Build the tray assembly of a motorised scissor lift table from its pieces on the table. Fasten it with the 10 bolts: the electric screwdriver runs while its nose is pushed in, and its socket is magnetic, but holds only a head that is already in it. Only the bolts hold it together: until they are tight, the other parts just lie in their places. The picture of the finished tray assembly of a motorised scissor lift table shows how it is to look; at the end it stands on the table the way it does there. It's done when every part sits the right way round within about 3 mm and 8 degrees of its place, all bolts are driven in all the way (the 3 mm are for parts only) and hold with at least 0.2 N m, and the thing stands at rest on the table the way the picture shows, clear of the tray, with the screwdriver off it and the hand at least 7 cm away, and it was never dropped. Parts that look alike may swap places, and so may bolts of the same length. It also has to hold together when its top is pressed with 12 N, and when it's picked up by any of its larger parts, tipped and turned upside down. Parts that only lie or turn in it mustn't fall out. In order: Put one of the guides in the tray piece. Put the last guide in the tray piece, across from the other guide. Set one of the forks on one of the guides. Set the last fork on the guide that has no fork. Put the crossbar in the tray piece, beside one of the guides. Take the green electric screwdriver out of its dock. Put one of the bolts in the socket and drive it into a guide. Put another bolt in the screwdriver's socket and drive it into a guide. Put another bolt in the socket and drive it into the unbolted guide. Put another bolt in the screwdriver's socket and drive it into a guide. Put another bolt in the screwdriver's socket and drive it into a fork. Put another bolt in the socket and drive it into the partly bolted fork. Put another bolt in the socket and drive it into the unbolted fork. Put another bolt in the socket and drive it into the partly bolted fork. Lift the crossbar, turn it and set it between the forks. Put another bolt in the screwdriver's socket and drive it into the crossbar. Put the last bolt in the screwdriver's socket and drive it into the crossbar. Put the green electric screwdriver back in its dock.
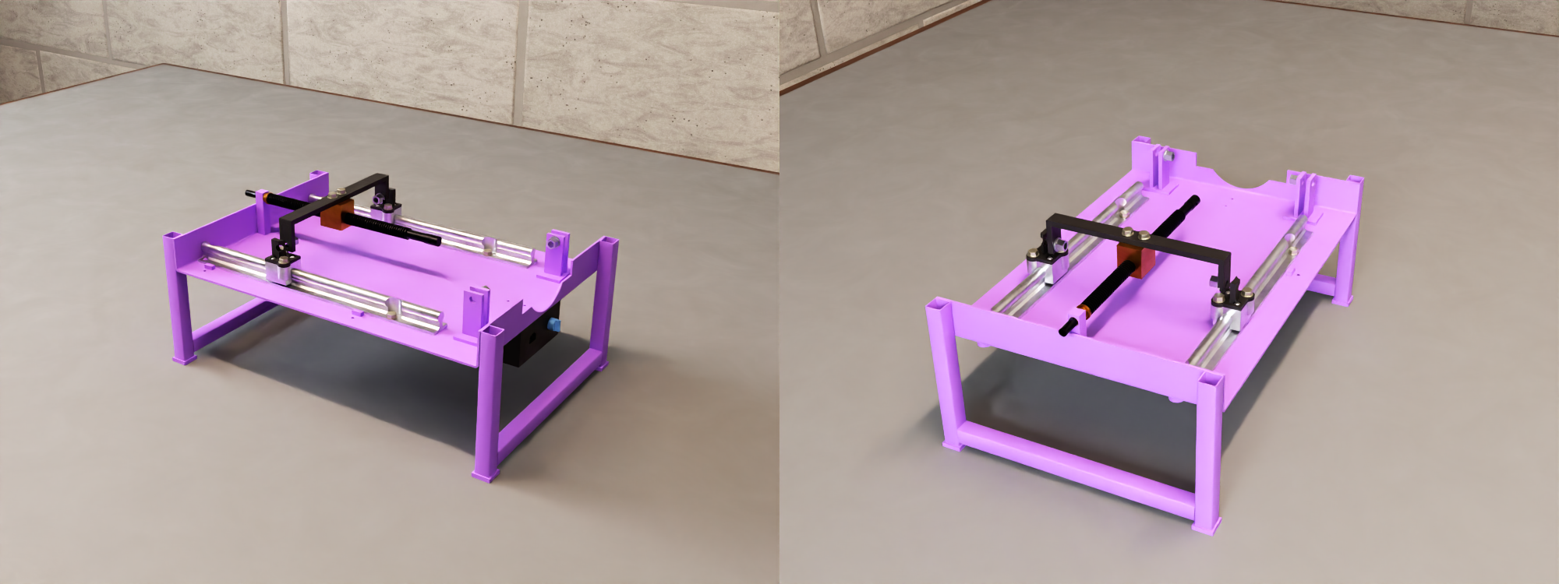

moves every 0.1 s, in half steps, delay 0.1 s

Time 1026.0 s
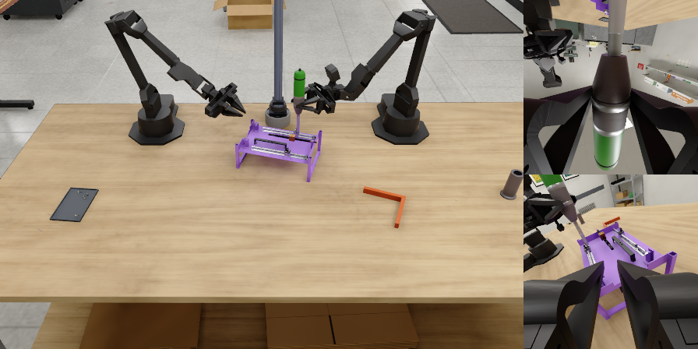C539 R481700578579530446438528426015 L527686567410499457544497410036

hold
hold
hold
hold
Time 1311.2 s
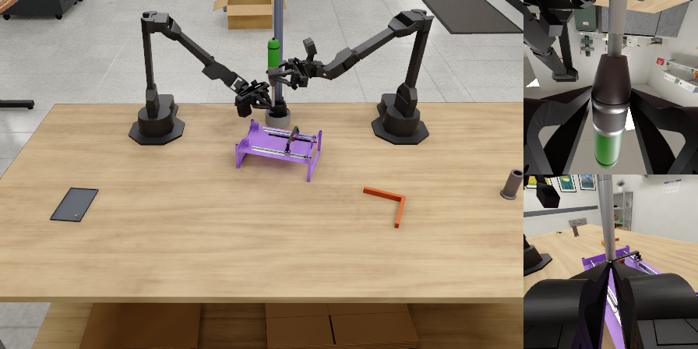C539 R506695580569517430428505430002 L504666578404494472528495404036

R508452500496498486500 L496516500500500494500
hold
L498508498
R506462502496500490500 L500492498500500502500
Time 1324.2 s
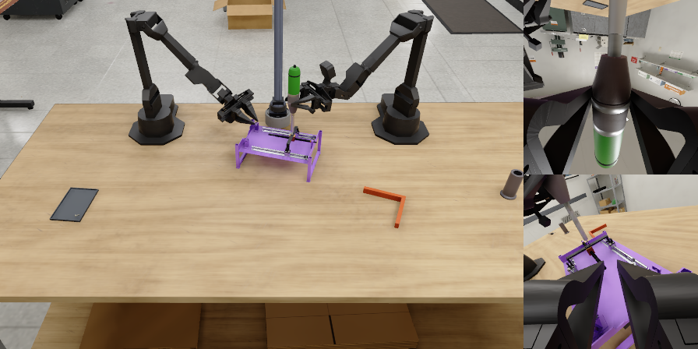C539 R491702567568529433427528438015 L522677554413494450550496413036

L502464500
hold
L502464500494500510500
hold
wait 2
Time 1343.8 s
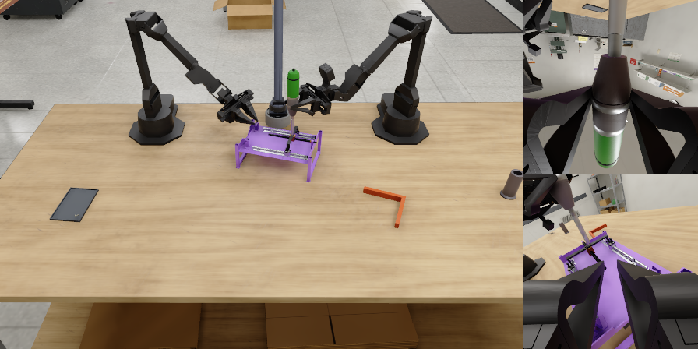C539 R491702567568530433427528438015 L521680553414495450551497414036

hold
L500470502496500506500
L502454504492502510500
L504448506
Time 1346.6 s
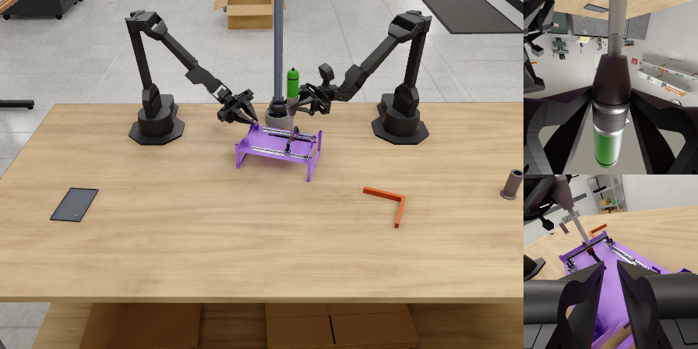C539 R491702567568530433427528438015 L521680554413495451549496413036

hold
hold
hold
hold
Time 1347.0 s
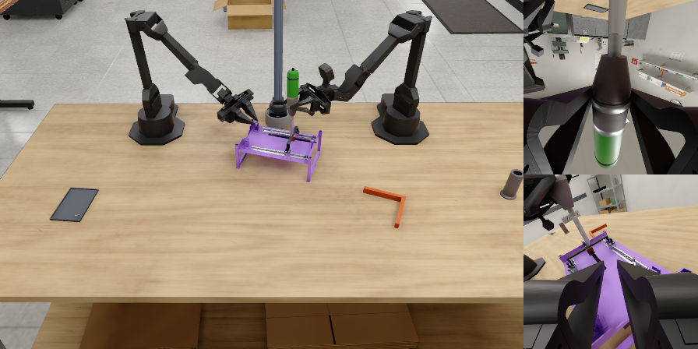C539 R491702567568530433427528438015 L521680554413495451549496413036

hold
hold
hold
hold
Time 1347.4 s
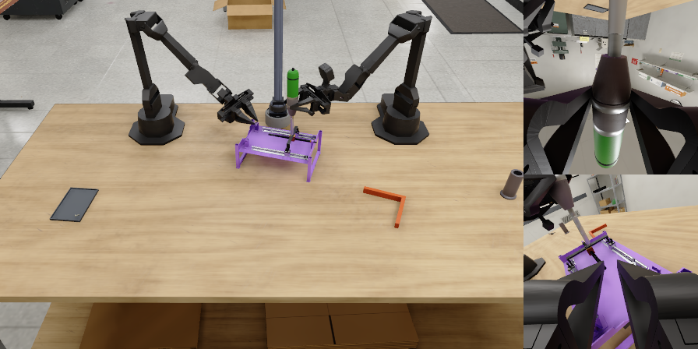C539 R491702567568530433427528438015 L521680554413495451549496413036

hold
hold
hold
hold
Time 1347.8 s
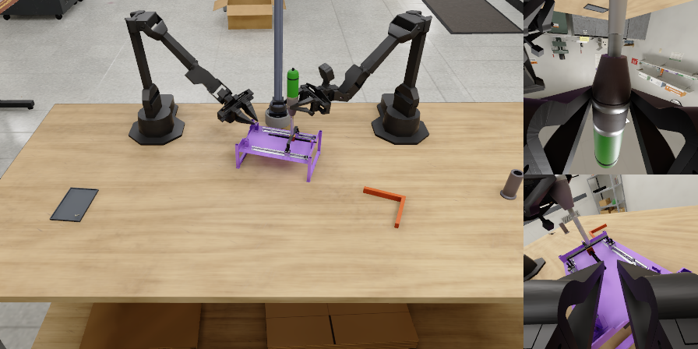C539 R491702567568530433427528438015 L521680554413495451549496413036

hold
hold
hold
hold
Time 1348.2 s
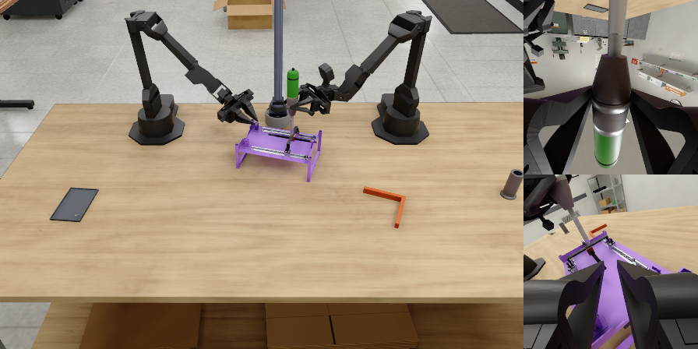C539 R491702567568530433427528438015 L521680554413495451549496413036

hold
hold
hold
hold
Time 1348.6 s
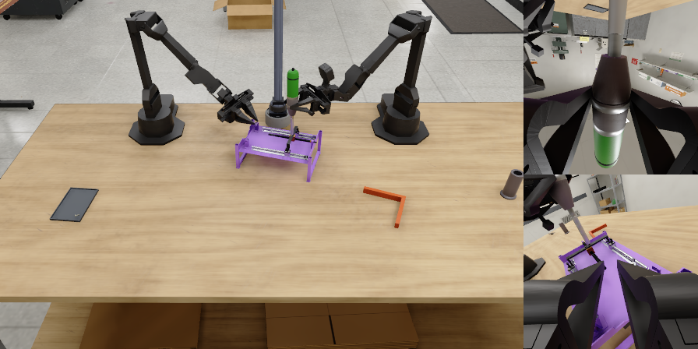C539 R491702567568530433427528438015 L521680554413495451549496413036

hold
hold
hold
hold
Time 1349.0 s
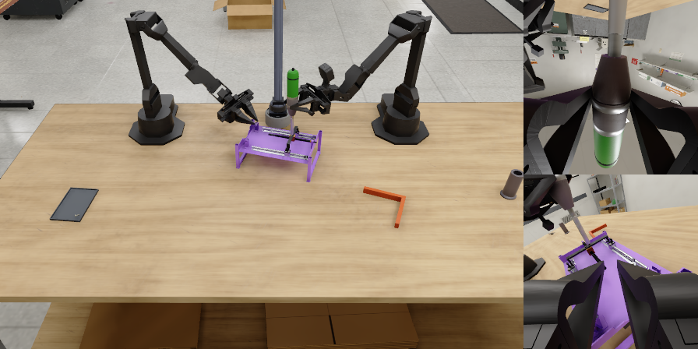C539 R491702567568530433427528438015 L521680554413495451549496413036

hold
hold
hold
hold
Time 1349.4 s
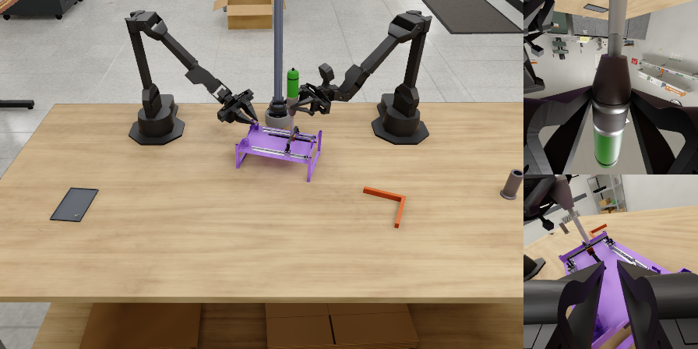C539 R491702567568530433427528438015 L521680554413495451549496413036

hold
hold
hold
hold
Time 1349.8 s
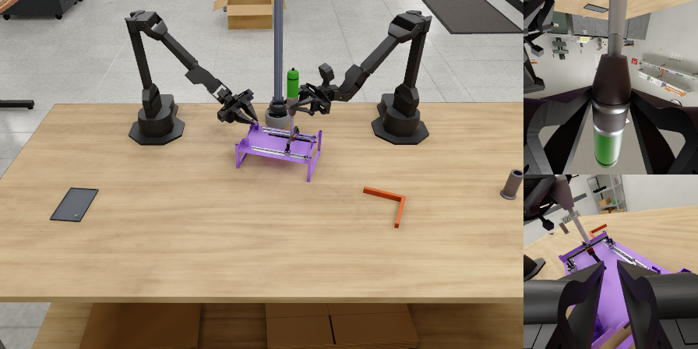C539 R491702567568530433427528438015 L521680554413495451549496413036

hold
hold
hold
hold
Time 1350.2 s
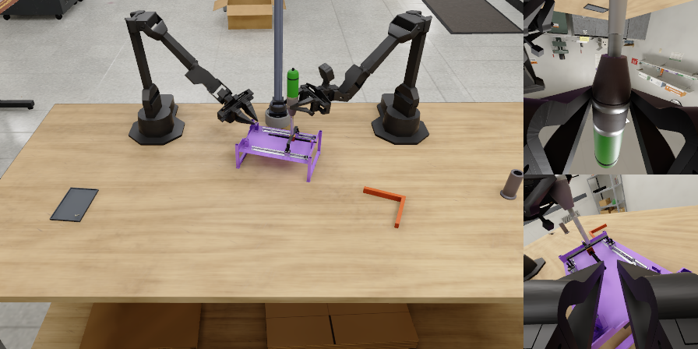C539 R491702567568530433427528438015 L521680554413495451549496413036

hold
hold
hold
hold
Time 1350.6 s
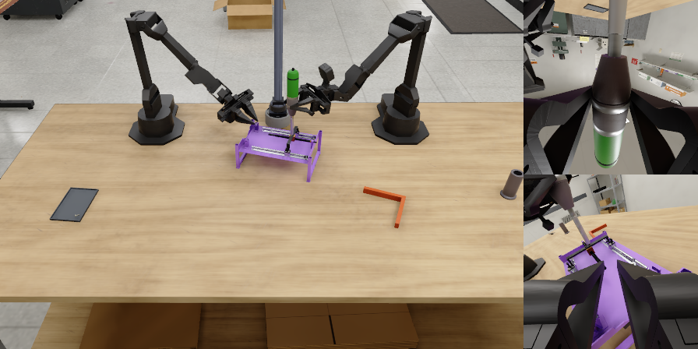C539 R491702567568530433427528438015 L521680554413495451549496413036

hold
hold
hold
hold
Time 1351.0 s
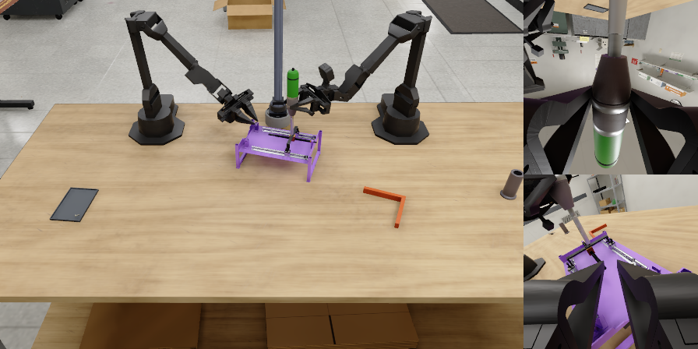C539 R491702567568530433427528438015 L521680554413495451549496413036

hold
hold
hold
hold
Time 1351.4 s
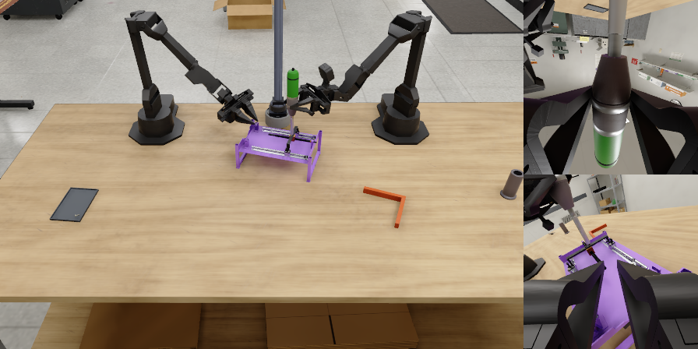C539 R491702567568530433427528438015 L521680554413495451549496413036

hold
hold
hold
hold
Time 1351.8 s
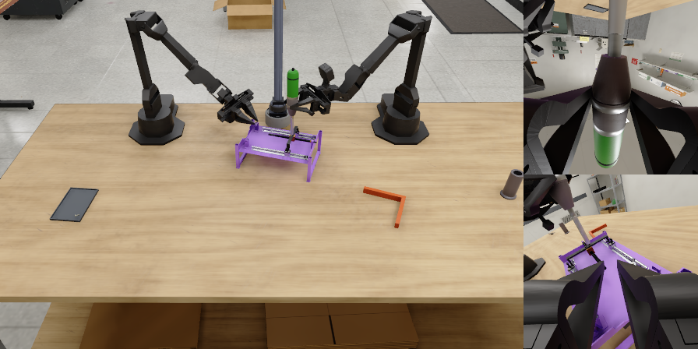C539 R491702567568530433427528438015 L521680554413495451549496413036

hold
hold
hold
hold
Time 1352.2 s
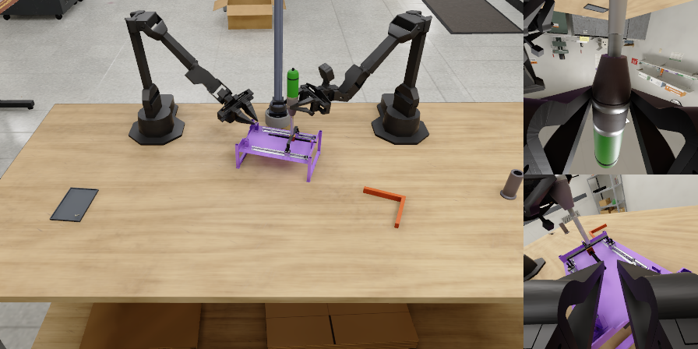C539 R491702567568530433427528438015 L521680554413495451549496413036

hold
hold
hold
hold
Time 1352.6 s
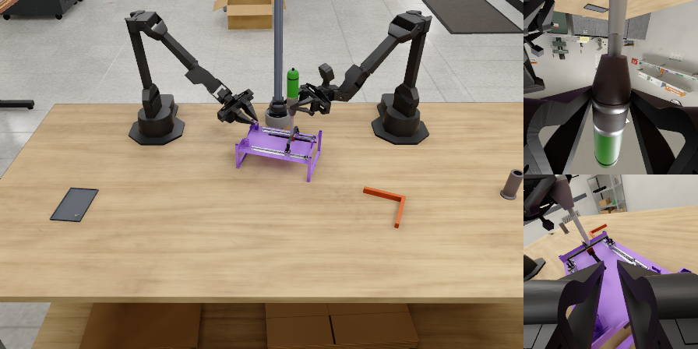C539 R491702567568530433427528438015 L521680554413495451549496413036

hold
hold
hold
hold
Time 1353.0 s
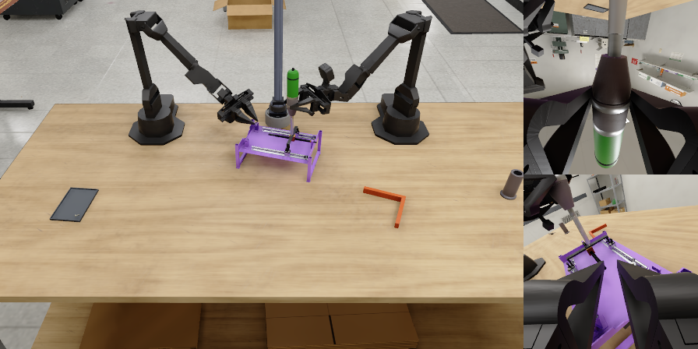C539 R491702567568530433427528438015 L521680554413495451549496413036

hold
hold
hold
hold
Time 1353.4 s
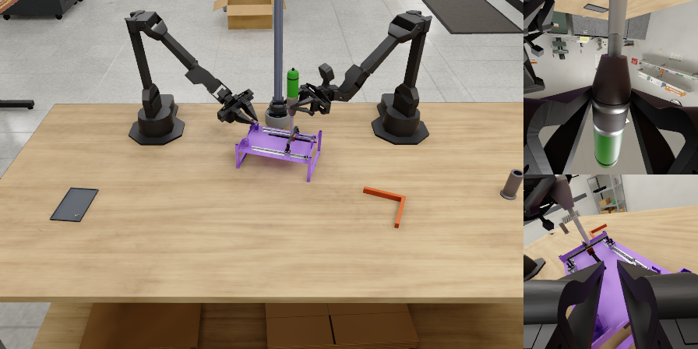C539 R491702567568530433427528438015 L521680554413495451549496413036

hold
hold
hold
hold
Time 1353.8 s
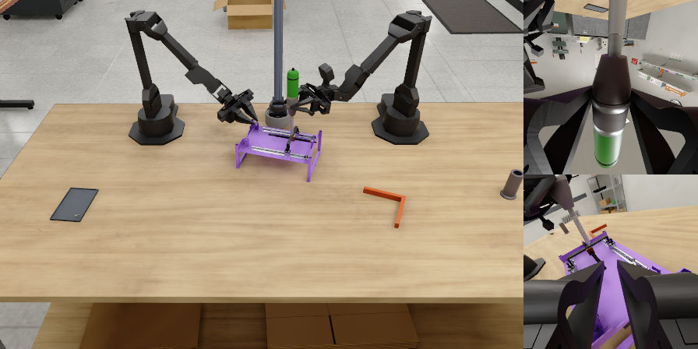C539 R491702567568530433427528438015 L521680554413495451549496413036

hold
hold
hold
hold
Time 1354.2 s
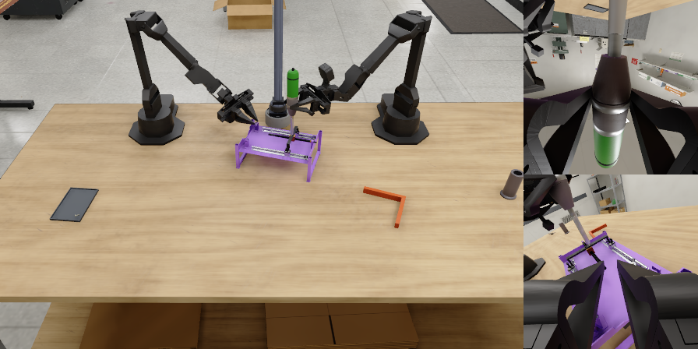C539 R491702567568530433427528438015 L521680554413495451549496413036

hold
hold
hold
hold
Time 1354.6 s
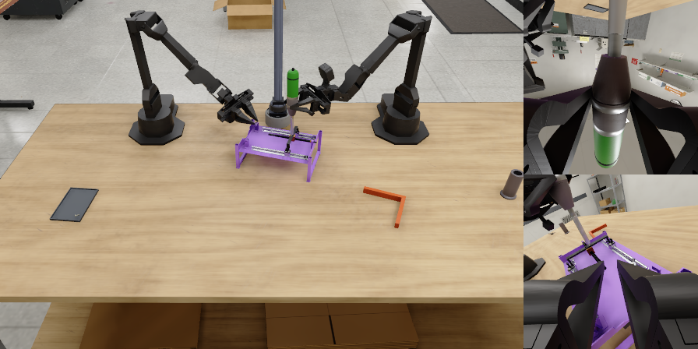C539 R491702567568530433427528438015 L521680554413495451549496413036

hold
hold
L500478498
L504464498496498508500
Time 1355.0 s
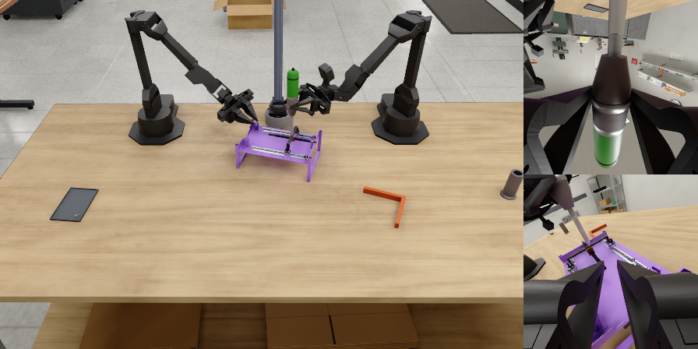C539 R491702567568530433427528438015 L521680554413495451549496413036

L506454498496498510500
L508452500
L506456500496498510500
L502468498498498508500
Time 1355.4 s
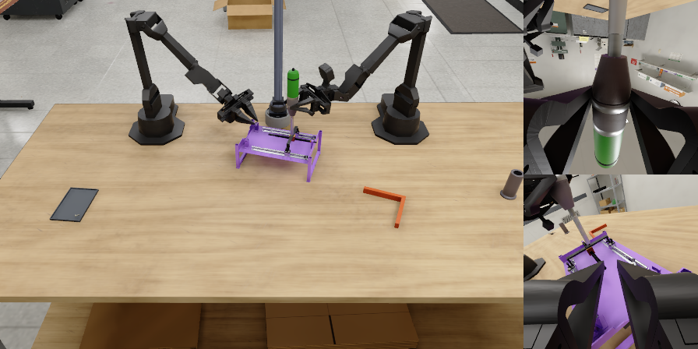C539 R491702567568530433427528438015 L521680553413496450550497413036

L498476498
L498478498496500506500
L496480500
L496482500496502504500
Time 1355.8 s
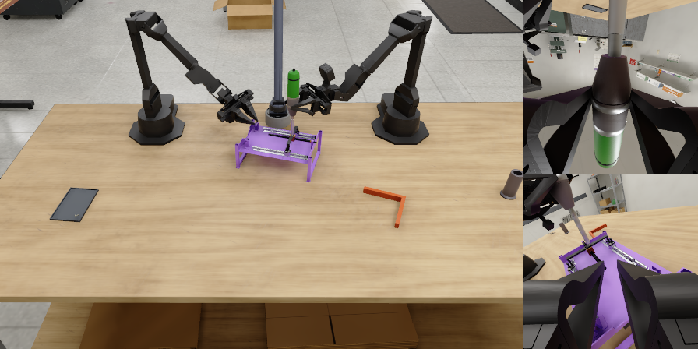C539 R491702567568530433427528438015 L521680553414496449551497414036

L496482500498500504500
L496484498498500504500
L498484498498500504500
hold
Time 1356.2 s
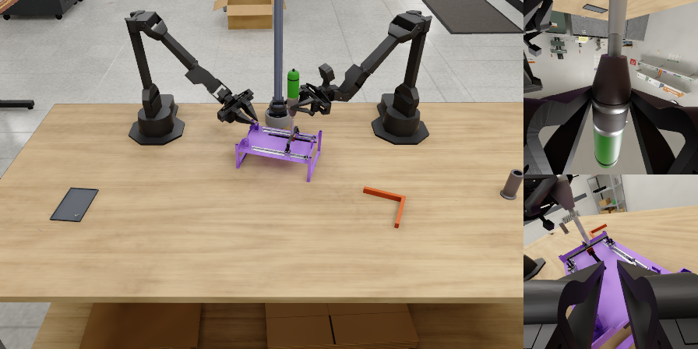C539 R491702567568530433427528438015 L521680553414496450551497414036

hold
hold
hold
hold
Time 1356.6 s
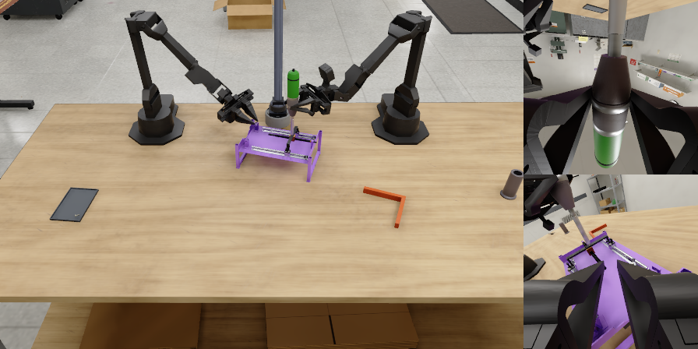C539 R491702567568530433427528438015 L521680553414496450550497414036

hold
hold
hold
hold
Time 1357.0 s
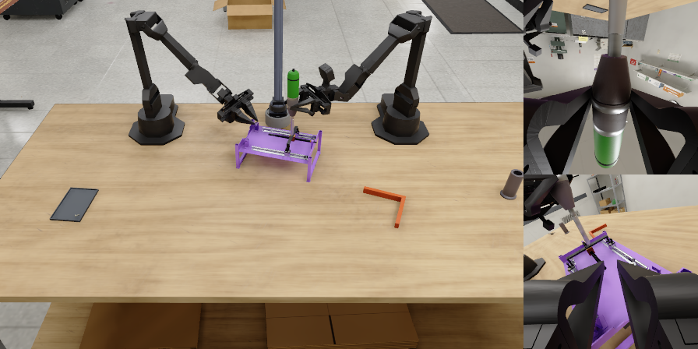C539 R491702567568530433427528438015 L521680553414496450550497414036

hold
hold
hold
hold
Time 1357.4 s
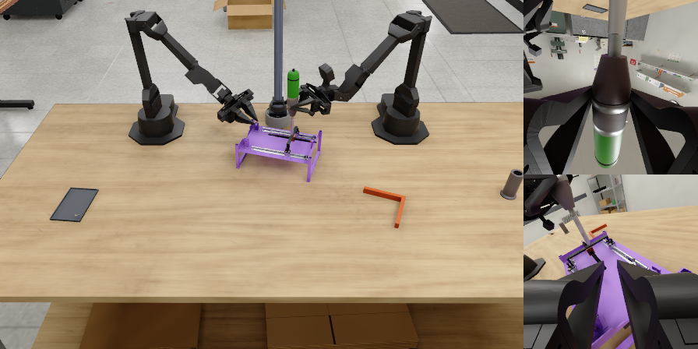C539 R491702567568530433427528438015 L521680553414496450550497414036

hold
hold
hold
hold
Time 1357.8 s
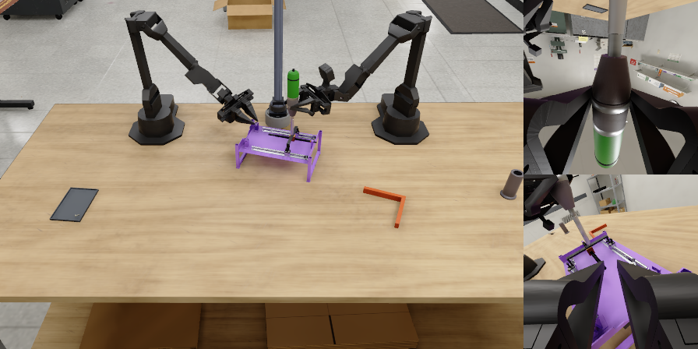C539 R491702567568530433427528438015 L521680553414496450550497414036

hold
hold
hold
hold
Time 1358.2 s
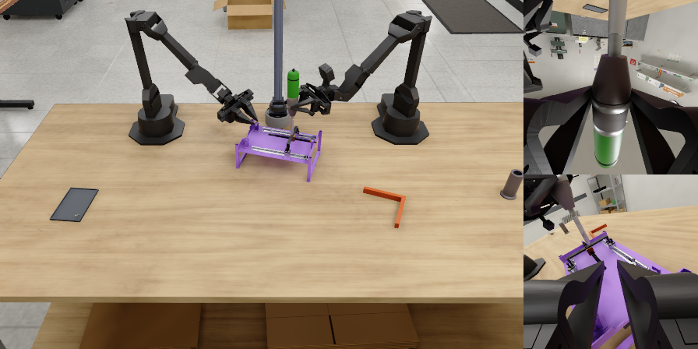C539 R491702567568530433427528438015 L521680553414496450550497414036

hold
hold
hold
hold
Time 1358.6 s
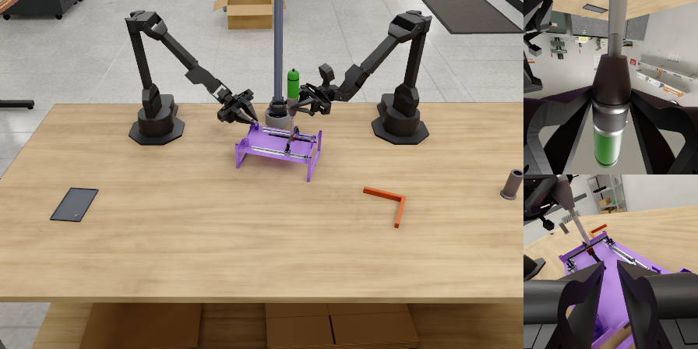C539 R491702567568530433427528438015 L521680553414496450550497414036

hold
hold
hold
hold
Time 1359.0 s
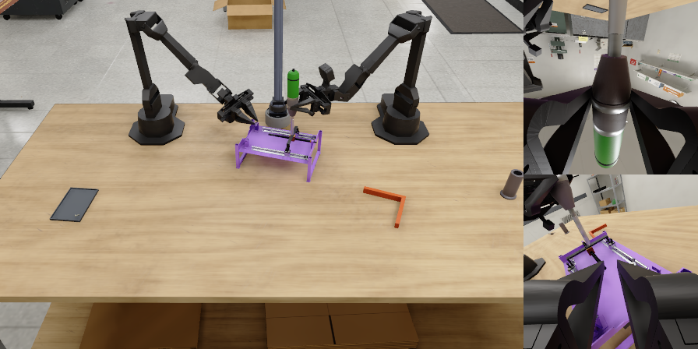C539 R491702567568529433427528438015 L521680553414496450550497414036

hold
hold
hold
hold
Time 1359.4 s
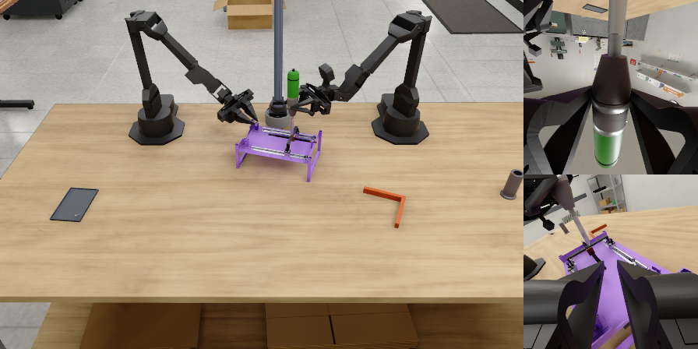C539 R491702567568529433427528438015 L521680553414496450550497414036

hold
hold
hold
hold
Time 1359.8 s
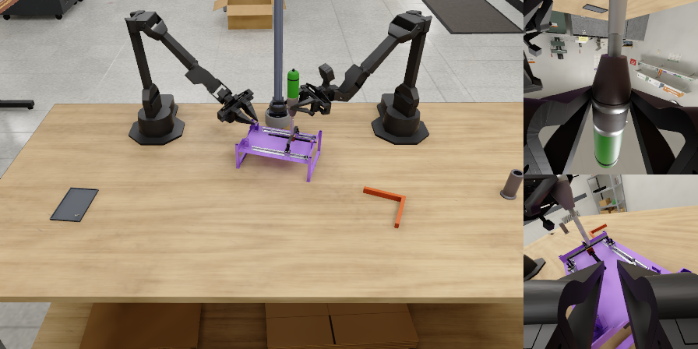C539 R491702567568529433427528438015 L521680553414496450550497414036

hold
hold
hold
hold
